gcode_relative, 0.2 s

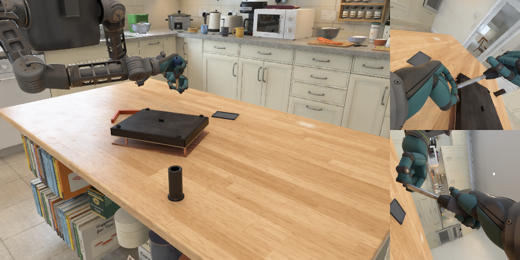R 559 230 240, 66 60 -46, -29 76 58, 0, tips 65 96 78, 21 32 75, 5 29 62, -11 31 64. L 453 260 144, 49 -78 -39, -79 -58 19, 0, tips 17 -41 106, 19 -53 108, 7 -45 63, -10 -43 56. Base. Camera 1432 -708 521, -62 69 -38, 75 67 -1

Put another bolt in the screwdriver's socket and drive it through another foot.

T2 G91 G1 X1.1 Y1.1 Z0.8
